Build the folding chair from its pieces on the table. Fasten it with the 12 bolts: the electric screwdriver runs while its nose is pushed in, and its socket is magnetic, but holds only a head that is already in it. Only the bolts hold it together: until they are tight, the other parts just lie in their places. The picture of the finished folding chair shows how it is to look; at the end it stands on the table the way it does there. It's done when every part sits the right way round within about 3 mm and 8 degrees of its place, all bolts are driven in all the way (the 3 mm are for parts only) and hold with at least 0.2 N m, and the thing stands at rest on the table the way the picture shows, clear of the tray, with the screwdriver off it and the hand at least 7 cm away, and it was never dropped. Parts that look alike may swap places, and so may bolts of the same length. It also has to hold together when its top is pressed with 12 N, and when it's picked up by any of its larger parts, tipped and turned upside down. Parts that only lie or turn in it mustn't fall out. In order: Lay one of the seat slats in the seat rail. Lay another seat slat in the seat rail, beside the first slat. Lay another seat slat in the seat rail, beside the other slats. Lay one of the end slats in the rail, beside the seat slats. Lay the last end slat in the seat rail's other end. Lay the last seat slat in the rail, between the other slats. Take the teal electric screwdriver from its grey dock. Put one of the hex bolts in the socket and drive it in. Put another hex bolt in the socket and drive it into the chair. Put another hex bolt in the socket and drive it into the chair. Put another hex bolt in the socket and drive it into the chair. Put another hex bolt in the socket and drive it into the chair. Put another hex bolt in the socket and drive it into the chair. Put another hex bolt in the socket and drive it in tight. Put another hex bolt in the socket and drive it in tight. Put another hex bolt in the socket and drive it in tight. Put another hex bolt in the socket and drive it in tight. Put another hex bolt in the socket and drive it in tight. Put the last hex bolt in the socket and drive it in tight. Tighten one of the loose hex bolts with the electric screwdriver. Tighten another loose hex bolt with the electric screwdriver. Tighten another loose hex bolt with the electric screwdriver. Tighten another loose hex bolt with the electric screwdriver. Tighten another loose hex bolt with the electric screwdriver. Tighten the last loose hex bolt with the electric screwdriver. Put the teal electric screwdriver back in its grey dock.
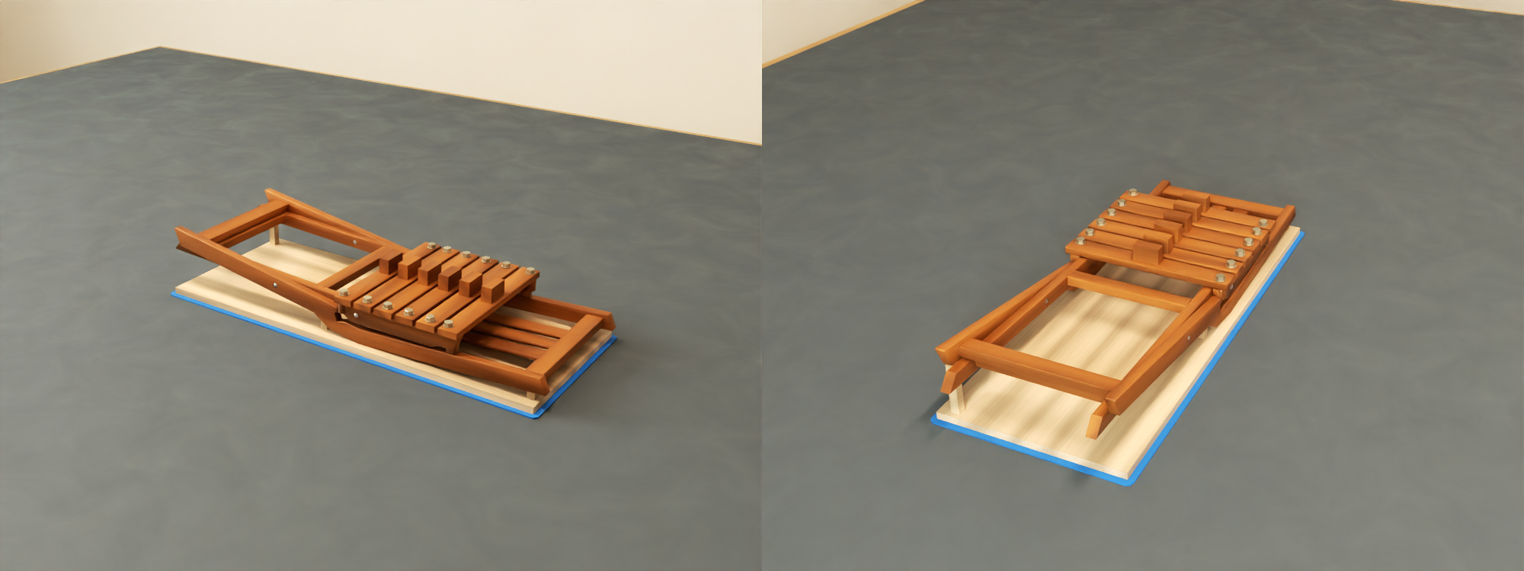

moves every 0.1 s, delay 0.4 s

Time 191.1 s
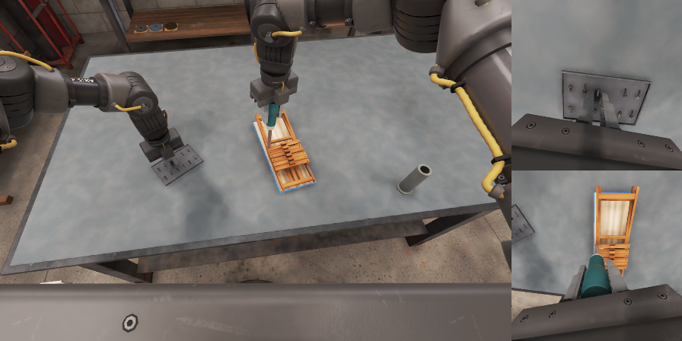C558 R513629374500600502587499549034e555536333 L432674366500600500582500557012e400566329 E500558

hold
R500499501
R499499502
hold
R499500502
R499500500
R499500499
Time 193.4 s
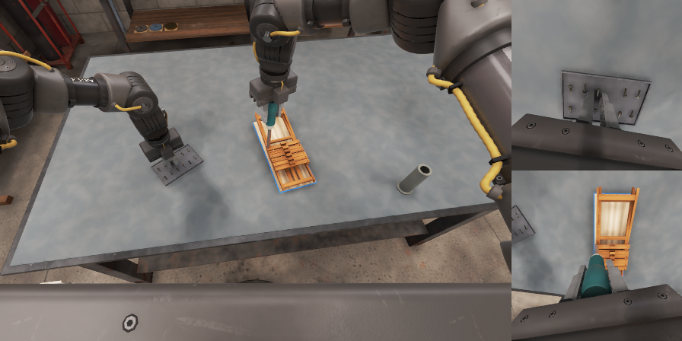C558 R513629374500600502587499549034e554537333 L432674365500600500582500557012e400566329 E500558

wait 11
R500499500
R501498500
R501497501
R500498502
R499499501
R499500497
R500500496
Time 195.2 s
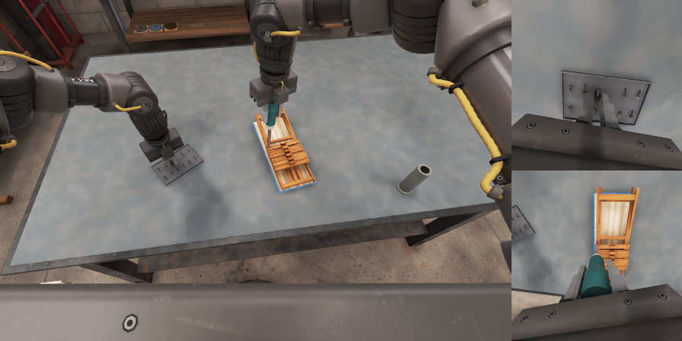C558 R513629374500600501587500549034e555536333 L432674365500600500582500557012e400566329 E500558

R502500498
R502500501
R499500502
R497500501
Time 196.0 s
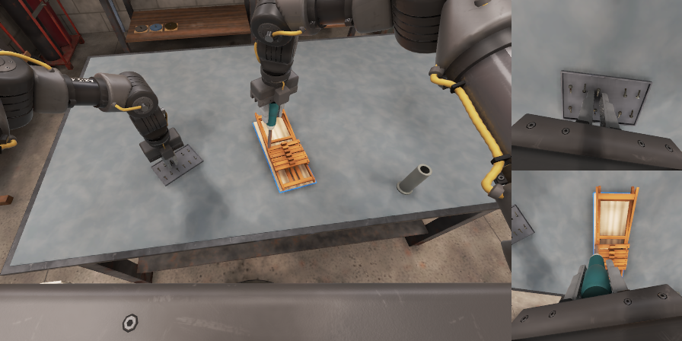C558 R513629374500600501587500549034e554537333 L432674365500600500582500557012e400566329 E500558

R499500501
R498499500
R499499498
R501499498
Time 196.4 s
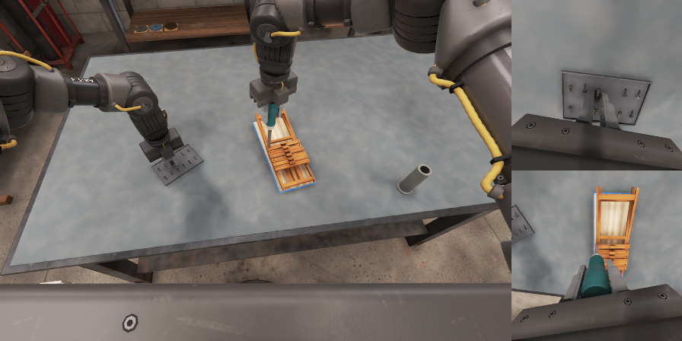C558 R513629374500600502587499549034e555537333 L432674365500600500582500557012e400566329 E500558

R501500501
R500500502
R498500501
R498500499
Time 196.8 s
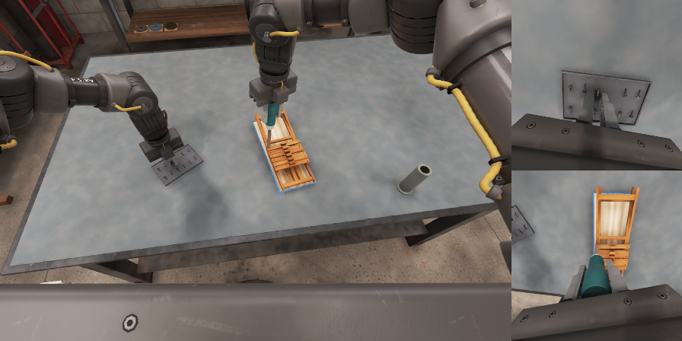C558 R513629374500600502587499549034e555536333 L432674365500600500582500557012e400566329 E500558

R500501499
hold
R501501500
hold
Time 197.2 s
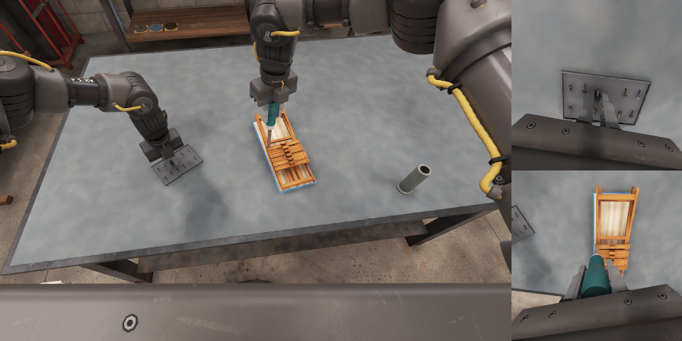C558 R513629374500600501587499549034e554537333 L432674365500600500582500557012e400566329 E500558

hold
hold
hold
hold
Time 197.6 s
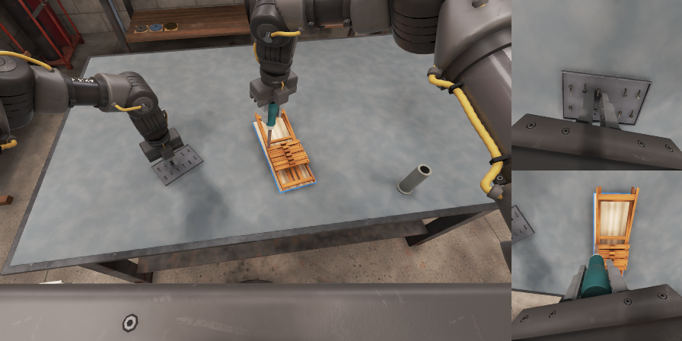C558 R513629374500600502587499549034e555537333 L432674366500600500582500557012e400566329 E500558

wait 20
R500502500 L499500501
R500504500 L499500502500500500488
R500505500
L500500501
R500504500
hold
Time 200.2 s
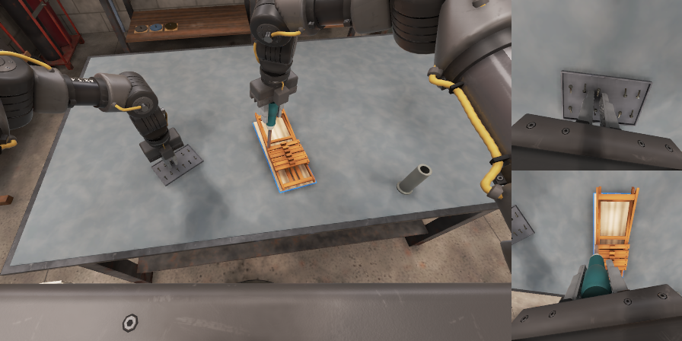C558 R513629374500600502587499549034e555537333 L432674366500600500582500557012e400566329 E500558

hold
hold
R500504499
L500499500
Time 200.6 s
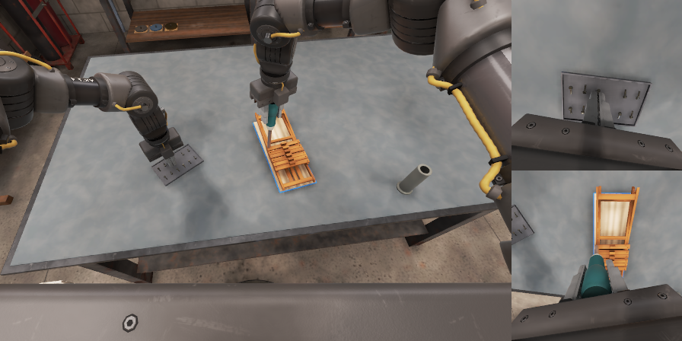C558 R513630374500600502587499549034e555537333 L432674366500600500582500557002e400566329 E500558

L501494501
L503488501501502499500
L514480498506509495500
L526477493512516490500
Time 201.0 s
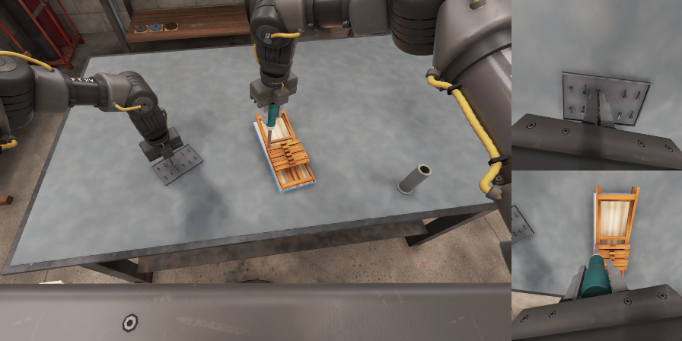C558 R513630374500600502587499549034e555537333 L432674366500600500582500557002e400566329 E500558

R500504500 L540479490518522486500
L548484489522525485500
L554488489525527486500e477508486
L555490490527526487500
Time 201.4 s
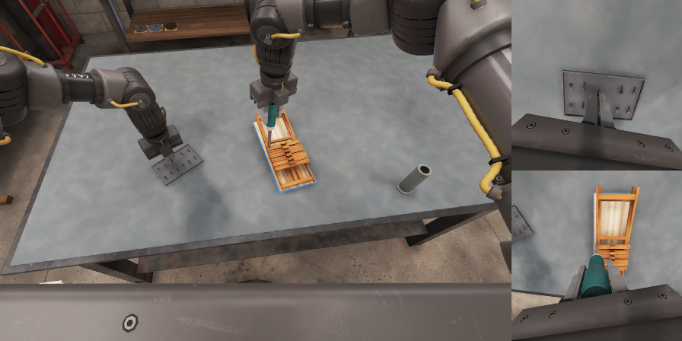C558 R513630374500600502587499549034e555537333 L435668365504600505586494550002e394561327 E500558

R500502500499499501500 L555493489529525489500
R500499500499498501500 L555496487531524490500e491536488
R500497500500497500500 L555497487532522492500
R499496500500496500500 L555498489534520493500
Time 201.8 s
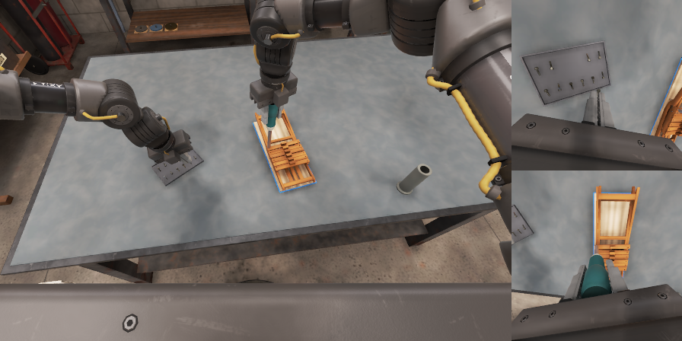C558 R513630374500600502587499549034e555537333 L453662361528592528594468514002e386563323 E500558

R500495500 L555497490535518494500
R500493500 L553496491537516496500e522563487
L550494492538514497500
L545495493539512498500
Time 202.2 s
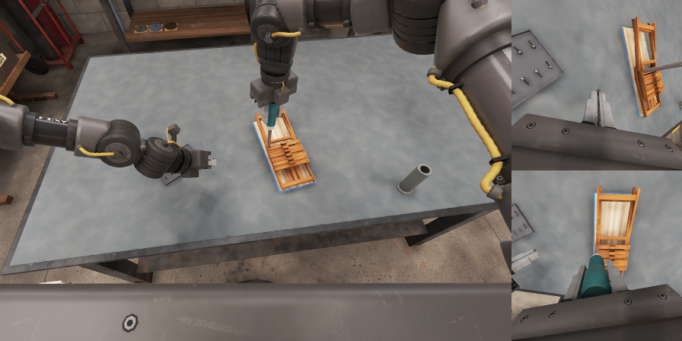C558 R513630374500600502586499552034e555537333 L475660356550571549587460470002e385578318 E500558

R501499500 L534496495535508498500
L525496497529505499500
L513494498518502499500
L506493499508501500500e508505501
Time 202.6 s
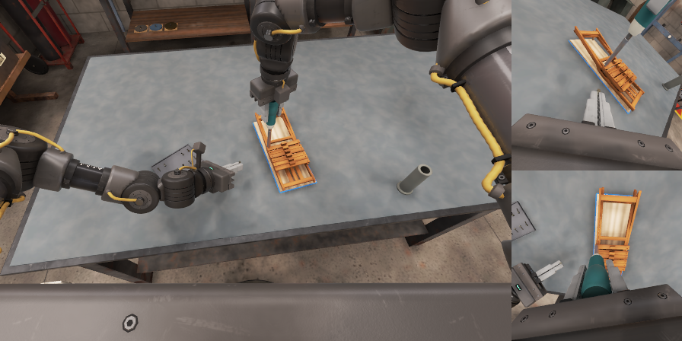C558 R513628374500600501585500553034e555536333 L495658352566541563575478437002e395601314 E500558

L502493500
L501495501
hold
L500499500
